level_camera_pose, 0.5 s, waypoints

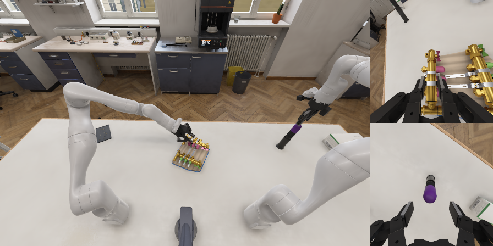R 656 563 542, 0 100 0, 88 0 48, 71. L 36 719 541, 75 66 -9, -41 35 -84, 26. Camera 826, 0 73 68, 100 0 0
R664641386500600500588500548071 L509680385575566491459535416026

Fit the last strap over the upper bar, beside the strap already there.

L509683386575566491459535416022
